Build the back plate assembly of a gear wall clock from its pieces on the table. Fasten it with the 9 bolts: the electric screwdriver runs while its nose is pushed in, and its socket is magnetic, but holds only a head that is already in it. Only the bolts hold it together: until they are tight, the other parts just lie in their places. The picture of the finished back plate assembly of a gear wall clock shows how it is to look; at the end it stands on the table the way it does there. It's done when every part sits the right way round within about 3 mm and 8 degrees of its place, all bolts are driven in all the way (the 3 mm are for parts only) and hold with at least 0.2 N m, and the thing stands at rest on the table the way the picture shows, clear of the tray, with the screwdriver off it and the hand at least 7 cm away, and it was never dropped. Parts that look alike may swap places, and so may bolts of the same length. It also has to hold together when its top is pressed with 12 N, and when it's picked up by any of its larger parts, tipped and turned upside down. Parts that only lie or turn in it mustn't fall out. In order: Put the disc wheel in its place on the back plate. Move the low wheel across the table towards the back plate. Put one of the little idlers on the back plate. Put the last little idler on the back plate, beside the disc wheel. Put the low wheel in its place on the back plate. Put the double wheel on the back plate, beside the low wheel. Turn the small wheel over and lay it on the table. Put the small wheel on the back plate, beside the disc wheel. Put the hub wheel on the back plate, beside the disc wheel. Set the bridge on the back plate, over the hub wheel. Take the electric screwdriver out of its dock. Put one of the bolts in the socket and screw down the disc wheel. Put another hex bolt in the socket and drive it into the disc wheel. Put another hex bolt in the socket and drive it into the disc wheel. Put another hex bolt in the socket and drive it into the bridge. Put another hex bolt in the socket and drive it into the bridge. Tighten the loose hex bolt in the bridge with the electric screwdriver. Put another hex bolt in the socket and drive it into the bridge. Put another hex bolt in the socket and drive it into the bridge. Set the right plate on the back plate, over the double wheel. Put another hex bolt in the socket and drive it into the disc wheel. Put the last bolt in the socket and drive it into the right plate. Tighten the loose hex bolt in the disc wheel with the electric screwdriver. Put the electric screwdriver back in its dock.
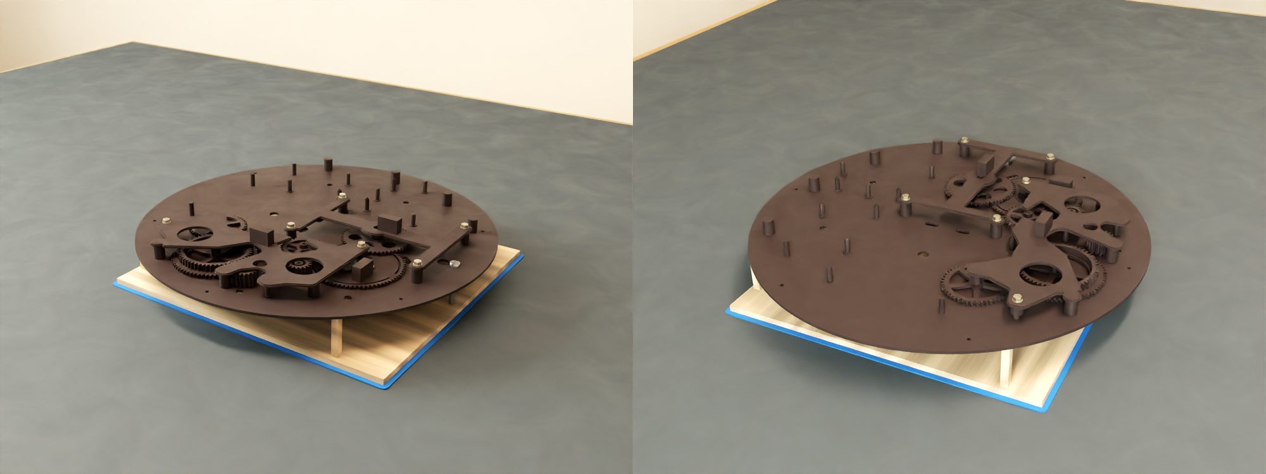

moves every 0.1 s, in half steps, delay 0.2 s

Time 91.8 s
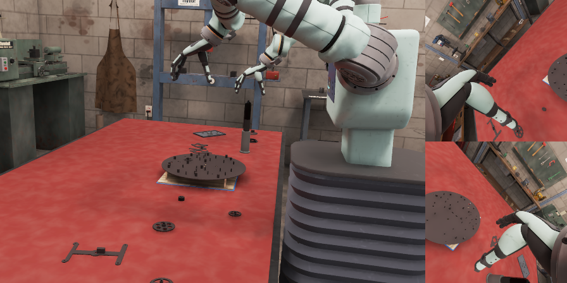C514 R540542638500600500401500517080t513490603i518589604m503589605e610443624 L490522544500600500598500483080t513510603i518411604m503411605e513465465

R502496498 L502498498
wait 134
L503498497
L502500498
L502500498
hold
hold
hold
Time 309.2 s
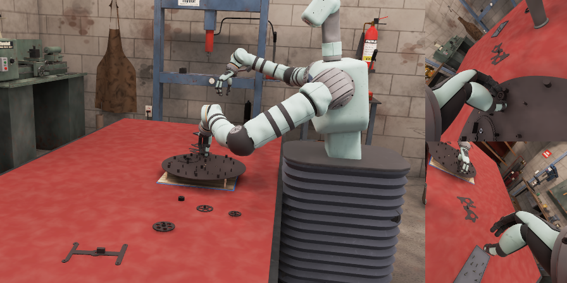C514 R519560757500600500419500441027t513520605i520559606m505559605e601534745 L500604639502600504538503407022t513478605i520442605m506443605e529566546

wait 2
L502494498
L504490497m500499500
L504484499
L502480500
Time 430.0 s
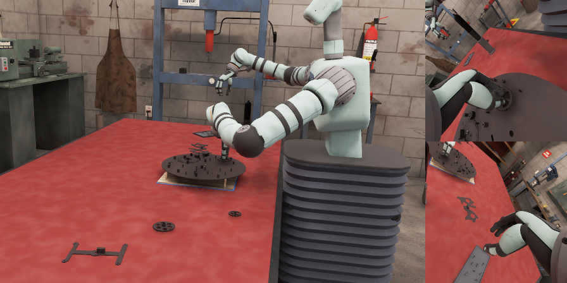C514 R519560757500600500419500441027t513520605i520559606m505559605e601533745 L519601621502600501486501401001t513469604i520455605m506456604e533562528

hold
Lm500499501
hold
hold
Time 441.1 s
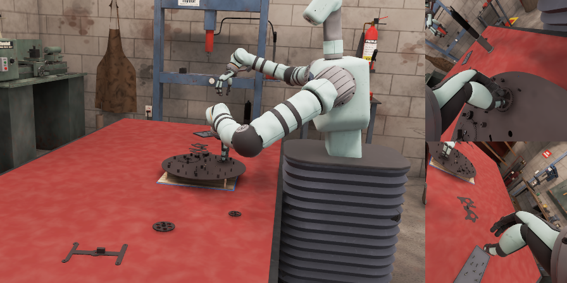C514 R519560757500600500419500441027t513520605i520559606m505559605e601533745 L519603621502600498486499401001t513469604i520455605m506456605e532562530

L504504497
hold
hold
hold
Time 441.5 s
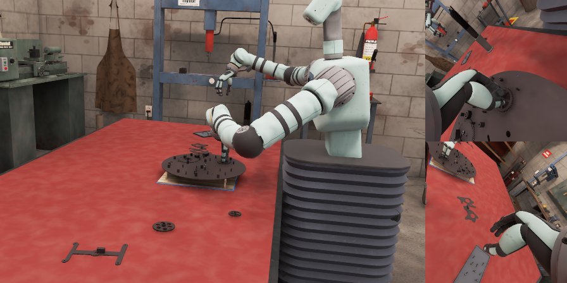C514 R519560757500600500419500441027t513520605i520559606m505559605e601533745 L519604621502600498486499401001t513469604i520455605m506456605e533563529

Lt500498499
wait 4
Lt500499500
Lt500501500i500499500m500499500
Lt500502500i500498500m500498500
Lt500502500i500497500m500497500
Lt500503500i500497500m500497500
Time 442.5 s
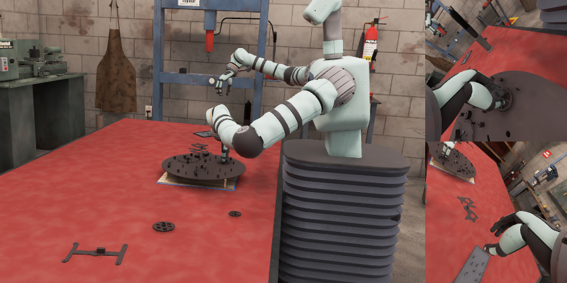C514 R519560757500600500419500441027t513520605i520559606m505559605e601533745 L519604621502600498486499401003t512470604i520455605m505455605e533563529

Lt500501500
Li500497500m500496500
hold
L500494498
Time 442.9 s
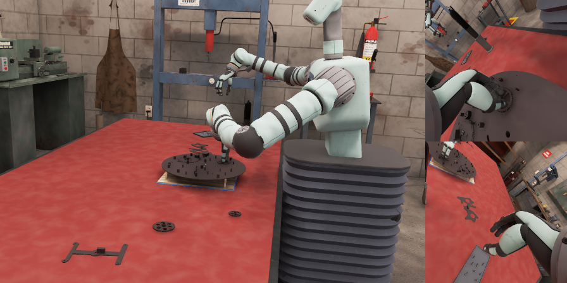C514 R519560757500600500419500441027t513520605i520559606m505559605e601533745 L519604621502600498486499401008t512472604i520452605m505452605e533563529

L500490498
L500484498
L502480498
L504476497
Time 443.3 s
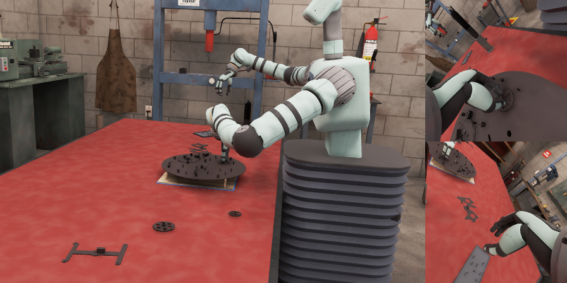C514 R519560757500600500419500441027t513520605i520559606m505559605e601533745 L518603621502600498486499401010t512472604i520450605m505450605e532562529

L501474496
L501482496
L502492498
hold
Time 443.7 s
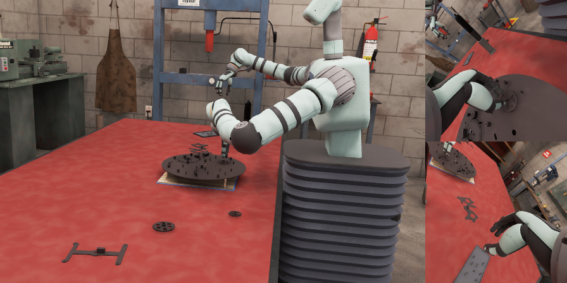C514 R519560757500600500419500441027t513520605i520559606m505559605e601533745 L519598621502600498486499401010t512472604i520450605m505450605e531560529

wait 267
Rt500503499i500497499m500499500 L502496498
R512508496500498500500t500506499i500494499m500495500 L501484490500498500500
R524522497500496500500t500505500 L497470482500496500500e500490486
R536536495500490500500t500501500i500499500m500498500 L493468465500490500500
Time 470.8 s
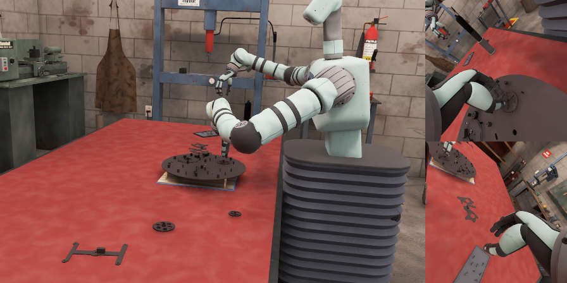C514 R519561757500600500419500441022t513522604i520556605m505557605e602534745 L518597620502600498487499401010t512472604i520450605m505450605e531559528

R543546492500482500500t500506499i499498500m500497499 L488474447500482502500
R551556488500478500500t501516495i499493498m500493497 L480476430500476502500
R558564485500474500500t502524490i498488496m499489495 L474476417500472500500
R563566487500472500500t502518493m499491497 L475476411500470500500
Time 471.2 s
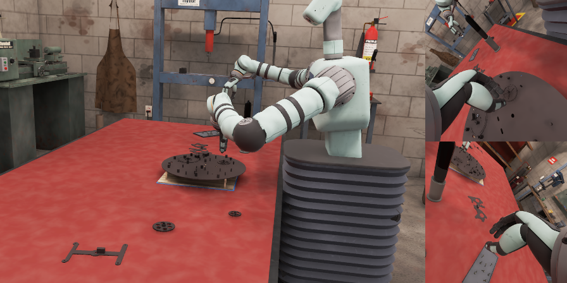C514 R528572756500600500427500432010t513530603i520552605m505552604e609539745 L515591609502600499499499400010t512472604i520450605m505450605e534555517

R561566489500470500500t499488504i501505502m500505503 L479478410500470502500
R559564489500470498500 L479480410500470502500
R555562490502472498500i501505502 L477482410500470500500
R549558491502476500500 L479482412500470500500e549466446
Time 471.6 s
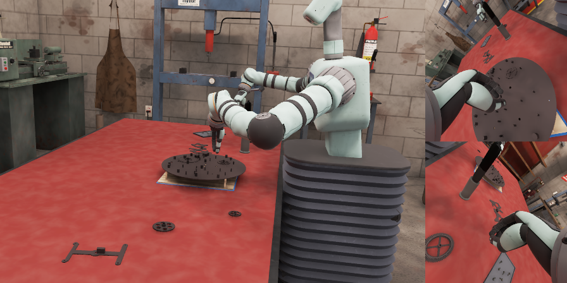C514 R542587754499600500444499417006t513532603i520551604m505551604e617546743 L510587590501600500523500403010t512472604i520450605m505450605e543547501

R545552491500478500500 L480482418498472502500
R542544494500480498500 L483482426498474502500
R538540496500482498500 L484484432500476502500
R530538496500486500500 L483486440500480500500
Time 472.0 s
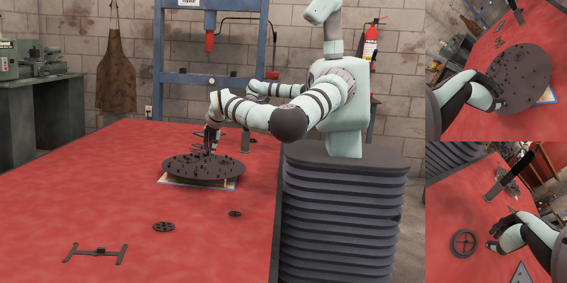C514 R552600752499600500459500409014t513526604i520553605m505553605e622552741 L505583572500600500543500410010t512472604i520450605m505450605e554538490

R521534493500490500500 L484484448500482500500
R511526494 L487486455498484502500
R505520495502498500500 L490490463498488500500
R502512498 L495492477500492500500
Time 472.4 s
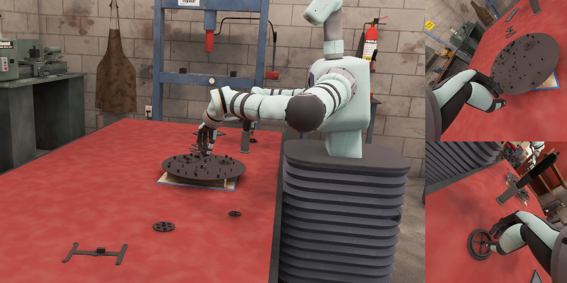C514 R556608752500600500466499406014t513526604i520553605m505553605e624556739 L501580560499600500556501417010t512472604i520450605m505450605e561531485

R502502498 L499496490
hold
hold
hold
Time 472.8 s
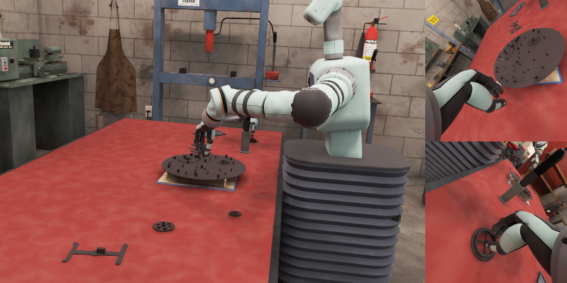C514 R556610751500600500467500406014t513526604i520553605m505553605e624557739 L500580557499600500558500419010t512472604i520450605m505450605e562529484

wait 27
R500502500
R496510501
R494516501
R496518501500500498500
R500514500
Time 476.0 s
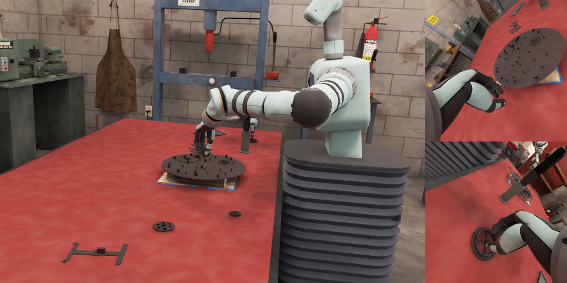C514 R556612751500600500467500406014t513526604i520553605m505553605e622559738 L500580557499600500558500419010t512472604i520450605m505450605e562529484

hold
hold
hold
hold
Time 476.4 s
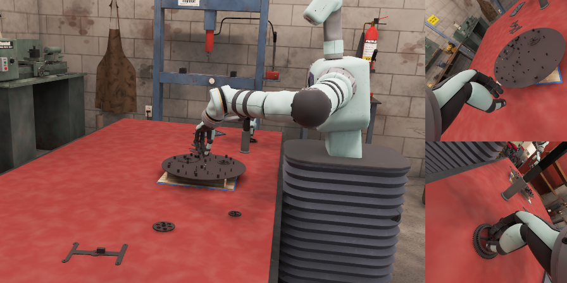C514 R555614752500600500467500406014t513526604i520553605m505553605e621560738 L500580557499600500558500419010t512472604i520450605m505450605e562529484

Ri500501500m501501500
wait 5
Rm499500500
hold
hold
Ri500501501
hold
Rt500501500i500500501m500499500
R500498500500500502500t500504500i500495500m500496500
Ri500494499
Rt500504500i500493499m500496500
Rt500504500i500494499m500496500
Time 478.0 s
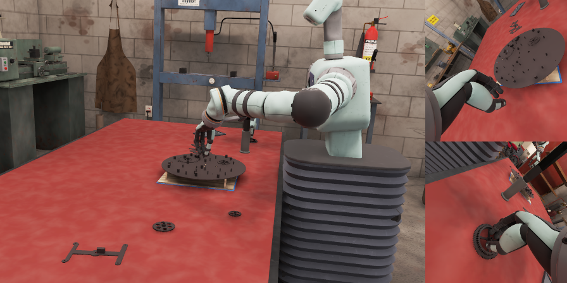C514 R555614752500600500467500406010t513528604i520551606m505551605e621560738 L500580557499600500558500419010t512472604i520450605m505450605e562529484

R502498500i500495500m500496500
Rt500499500i500501500m500496500
Rm500496500
Rt500502500i499498500m501500500
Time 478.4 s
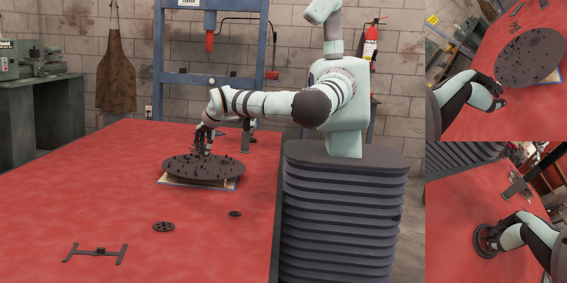C514 R555614752500600500467500406002t513531605i520545606m505546605e621560738 L500580557499600500558500419010t512472604i520450605m505450605e562529484

Rm500501500
Ri500497500
R502498500t500503499i500498499
R502496502
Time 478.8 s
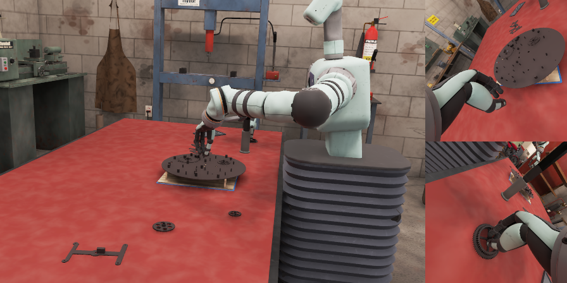C514 R555614752500600500467500406002t513530605i520545606m505545605e621560738 L500580557499600500558500419010t512472604i520450605m505450605e562529484

hold
hold
hold
hold
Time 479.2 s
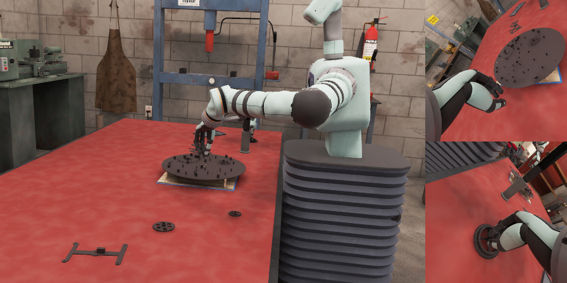C514 R555614752500600500467500406001t512531604i520545606m505545605e621559738 L500580557499600500558500419010t512472604i520450605m505450605e562529484

Rt501501500
hold
hold
Rt501503499i499497499
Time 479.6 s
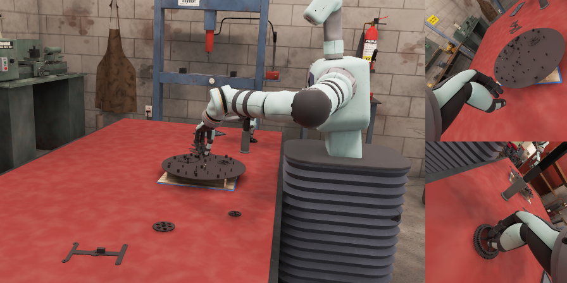C514 R555614752500600500467500406001t512531605i520545606m505545605e621559738 L500580557499600500558500419010t512472604i520450605m505450605e562529484

hold
hold
R502490500
R502482498
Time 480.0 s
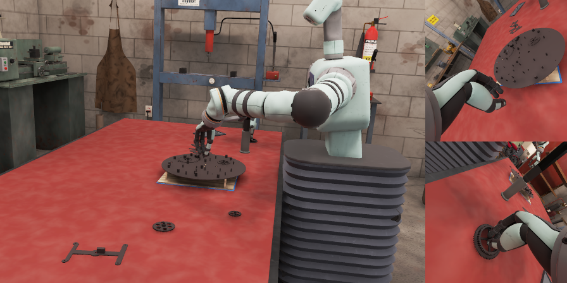C514 R555614752500600500467500406001t512532604i520544605m505545605e621559738 L500580557499600500558500419010t512472604i520450605m505450605e562529484

R502476498i500499500
R502476498
R502482500
R502492500500498500500
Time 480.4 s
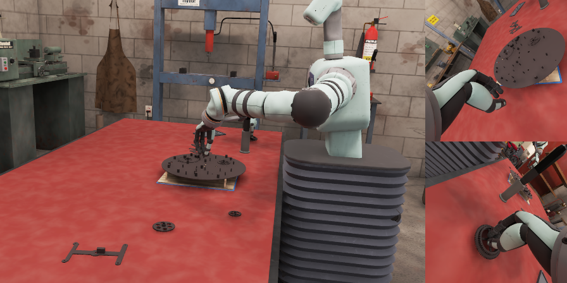C514 R555610752500600500467500406000t513532604i520544606m505546605e622557739 L500580557499600500558500419010t512472604i520450605m505450605e562529484

hold
hold
R502496498
hold
hold
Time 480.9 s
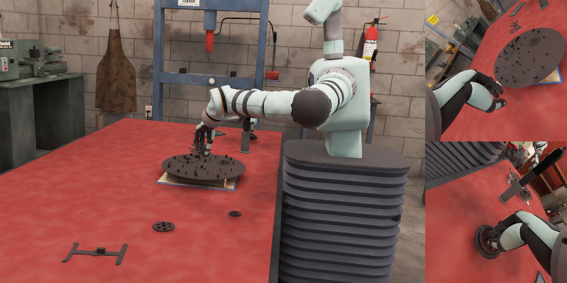C514 R555609752500600500467500405000t513532604i520544606m505546605e622557739 L500580557499600500558500419010t512472604i520450605m505450605e562529484

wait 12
R502500500
R502506500
R502508500
R502508498
R502508498
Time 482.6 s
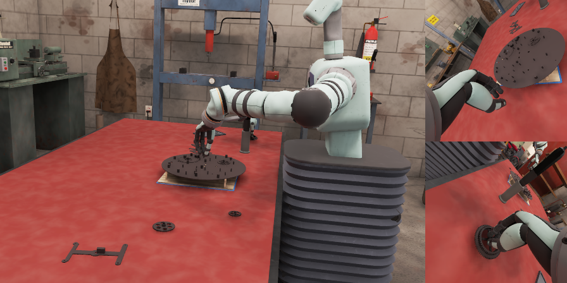C514 R555611752500600500467500405000t513532604i520544606m505546605e622558739 L500580557499600500558500419010t512472604i520450605m505450605e562529484

R502508498
hold
R502498500
hold
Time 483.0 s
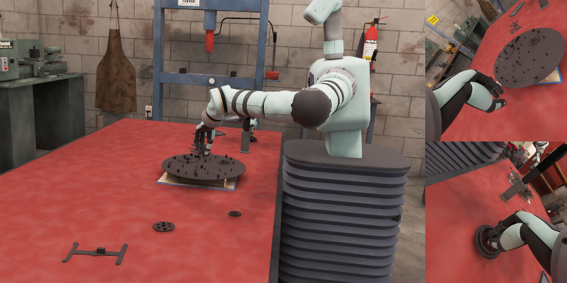C514 R555613752500600500467500405000t513532604i520544606m505546605e621559738 L500580557499600500558500419010t512472604i520450605m505450605e562529484

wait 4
Rt500501500
Rt500499500i500501500m500501500
Rt500496500i500507500m500505500
Rt500494500i501510500m500507500
Ri500508500
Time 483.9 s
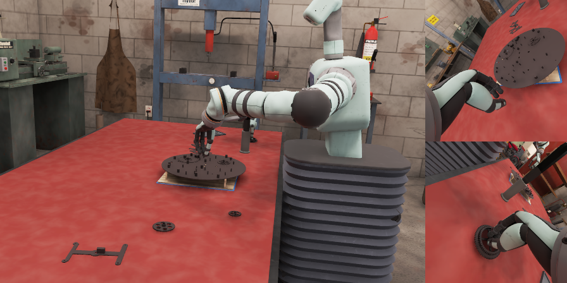C514 R555613752500600500467500405001t513532604i520544606m505546605e621559738 L500580557499600500558500419010t512472604i520450605m505450605e562529484

hold
Rt500498500
hold
hold
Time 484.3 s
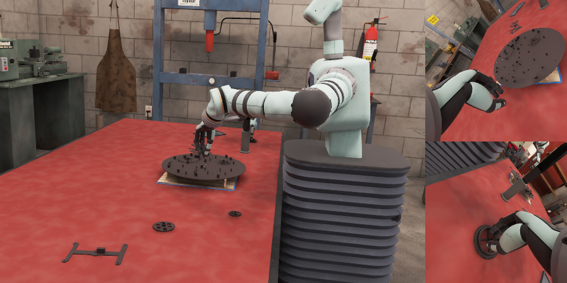C514 R555613752500600500467500405014t513526604i520553606m505553605e621559738 L500580557499600500558500419010t512472604i520450605m505450605e562529484

R502488500
R502480500
R502478500
R500480498
R500486498
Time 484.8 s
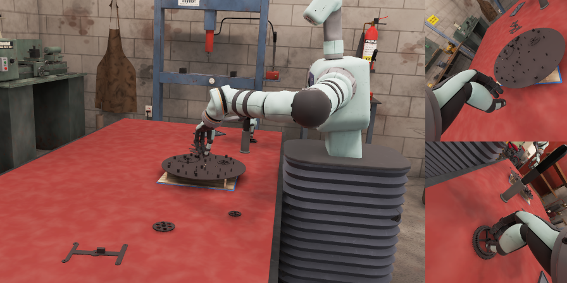C514 R555611752500600500467500405015t513526604i520553606m505553605e622557739 L500580557499600500558500419010t512472604i520450605m505450605e562529484

hold
hold
hold
hold
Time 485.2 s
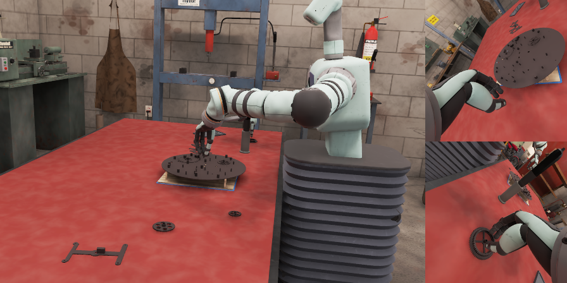C514 R555609752500600500467500405015t513526604i520553606m505553605e622556739 L500580557499600500558500419010t512472604i520450605m505450605e562529484

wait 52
R502498498
R499502496500502500500
hold
hold
hold
hold
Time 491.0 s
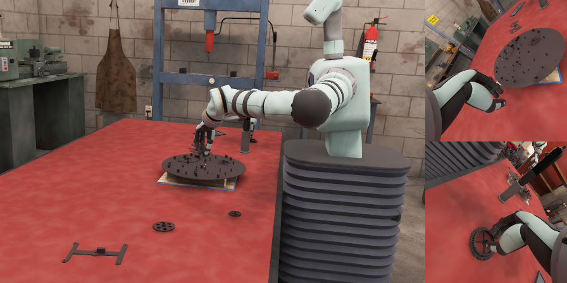C514 R555610752500600500467500406015t513526604i520553606m505553605e622557739 L500580557499600500558500419010t512472604i520450605m505450605e562529484

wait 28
R500498500
R500506500
R502516498
R504518497
R504516499
R502508500
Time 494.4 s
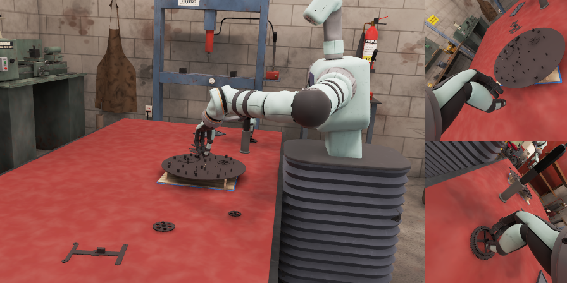C514 R555612751500600500467500406015t513526604i520553606m505553605e621559738 L500580557499600500558500419010t512472604i520450605m505450605e562529484

R502502498
R502498498
hold
hold
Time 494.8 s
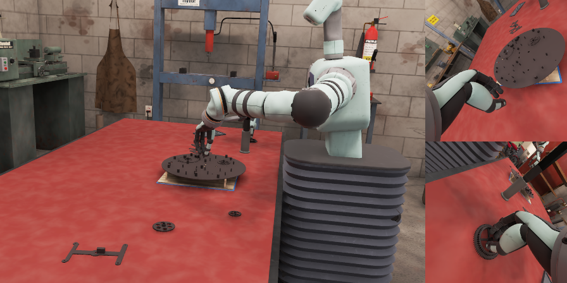C514 R555614751500600500467500406015t513526604i520553605m505553605e621559738 L500580557499600500558500419010t512472604i520450605m505450605e562529484

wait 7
Ri499501500
hold
hold
hold
Rt500503500i501497500m500496500
Rt500504500i501495500m500495500
Rm500495500
Rt500504500i500495500m500501500
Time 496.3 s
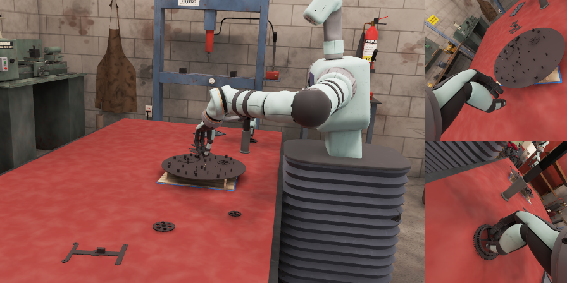C514 R555614751500600500467500406011t513527604i520551605m505551606e621559738 L500580557499600500558500419010t512472604i520450605m505450605e562529484

Rt500499500i500495500
Ri500495500
Rt500501500m500499500
Rt500503499i499500499m500498499
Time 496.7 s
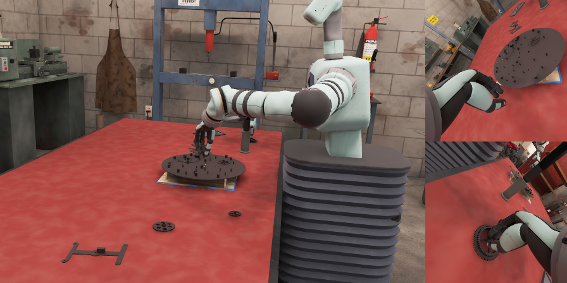C514 R555614751500600500467500406008t513528604i520545606m505551606e621559738 L500580557499600500558500419010t512472604i520450605m505450605e562529484

hold
Ri500501500m500498500
Rm500499500
Rt500501500
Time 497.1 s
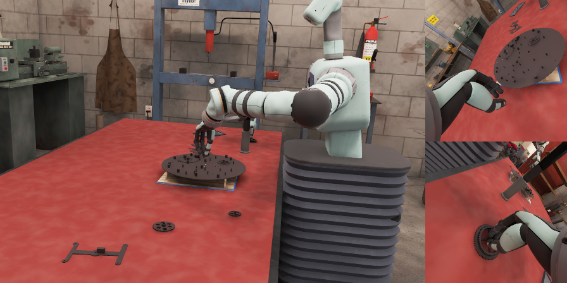C514 R555614751500600500467500406004t513530604i520545605m505549605e621559738 L500580557499600500558500419010t512472604i520450605m505450605e562529484

R500496500
hold
R502496498
hold
hold
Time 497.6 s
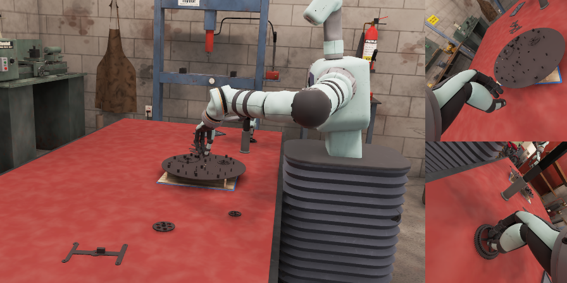C514 R555614752500600500467500406003t513531604i520545605m505549605e621559738 L500580557499600500558500419010t512472604i520450605m505450605e562529484

hold
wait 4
R502494500
R502486502
R502480502
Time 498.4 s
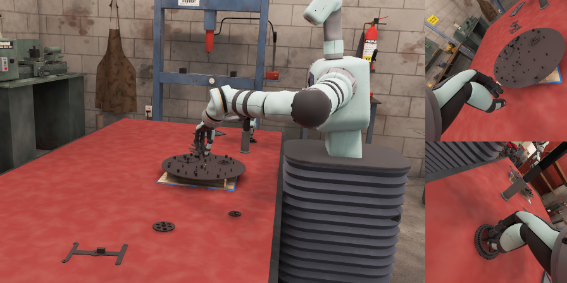C514 R555614751500600500467500406003t513531604i520545605m505549605e621559738 L500580557499600500558500419010t512472604i520450605m505450605e562529484

R502476500
R502498498
hold
hold
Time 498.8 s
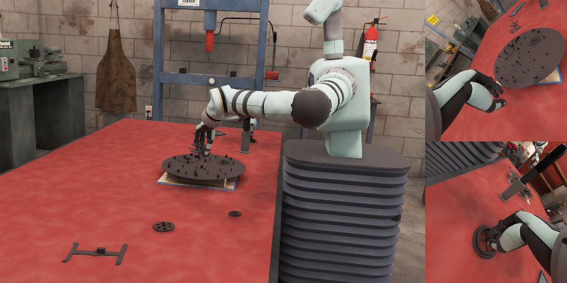C514 R555611752500600500467500406003t513531604i520545605m505549605e622558738 L500580557499600500558500419010t512472604i520450605m505450605e562529484

hold
R502498500
hold
hold
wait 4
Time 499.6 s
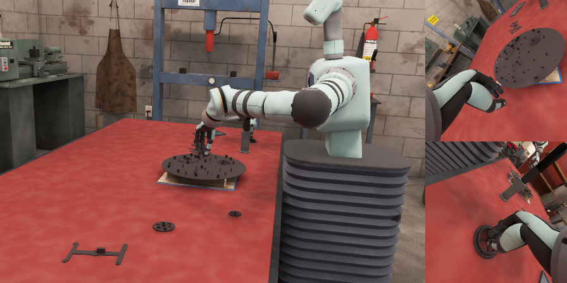C514 R555613752500600500467500406003t513531604i520545605m505549605e621558738 L500580557499600500558500419010t512472604i520450605m505450605e562529484

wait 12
Ri500501500
Rt500497500i500504500m500502500
Rt500495501i500507500m500504500
Rt500495501i500507500m500504500
hold
hold
hold
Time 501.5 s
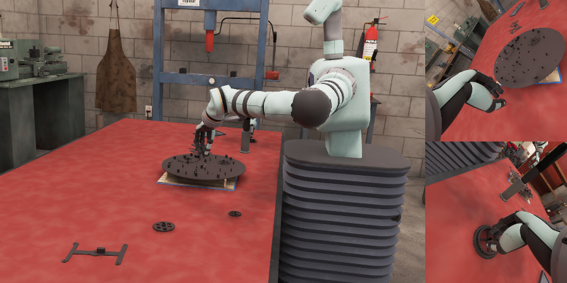C514 R555613752500600500467500406013t513526605i520552605m505552605e621558738 L500580557499600500558500419010t512472604i520450605m505450605e562529484

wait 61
R500490498
R499480494
R499478494
hold
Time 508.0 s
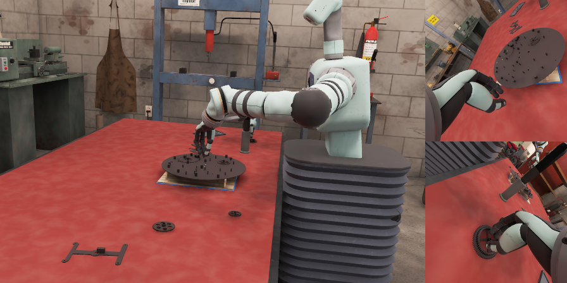C514 R555611751500600500467500406014t513526605i520553605m505553605e622557739 L500580557499600500558500419010t512472604i520450605m505450605e562529484

hold
hold
hold
hold
hold
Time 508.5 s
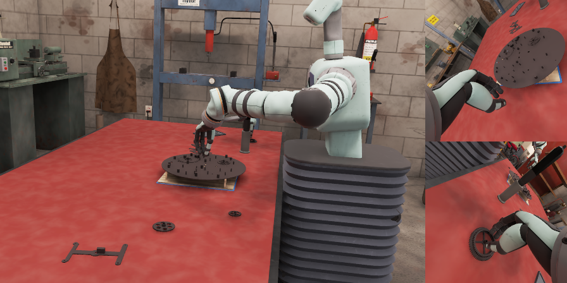C514 R555610751500600500467500406014t513526605i520553605m505553605e622557739 L500580557499600500558500419010t512472604i520450605m505450605e562529484

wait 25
R502500500
R502506500
R502512500
R502516500
R502514500
R502510500
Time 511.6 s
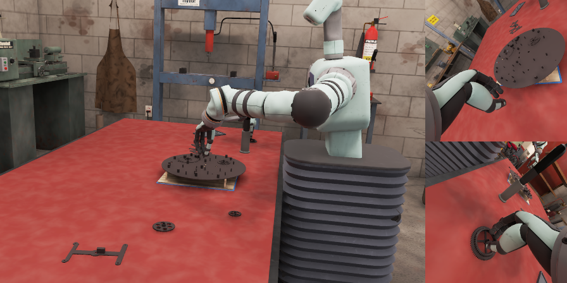C514 R555612751500600500467500406014t513526605i520553605m505553605e621558738 L500580557499600500558500419010t512472604i520450605m505450605e562529484

R502504500
hold
hold
hold
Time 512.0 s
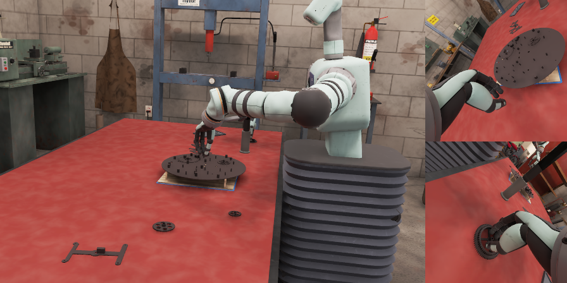C514 R555614751500600500467500406014t513526605i520553605m505553605e621559738 L500580557499600500558500419010t512472604i520450605m505450605e562529484

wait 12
Rt500506500i500495500m500496500
hold
R502498498500498500500t500506500i500495500m500496500
Rt500506500i500495500m500496500
Rt500501500i500495500m500496500
Ri500494500m500496500
